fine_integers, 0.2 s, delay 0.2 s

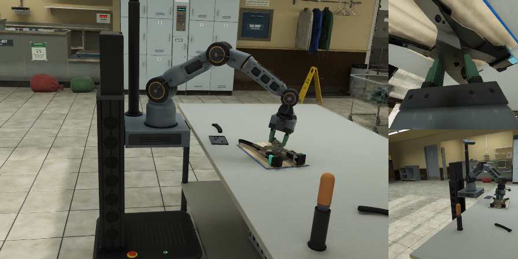R 514 -285 74, -17 0 -99, 78 -61 -13, 44. Base. Camera -130 -1702 567, 19 94 -29, 98 -18 5
51373,-28498,7405,-27440,-13464,2252,4427,0,0,0

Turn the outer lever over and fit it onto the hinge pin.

51358,-28551,7099,-27451,-13483,2239,3432,1,0,4
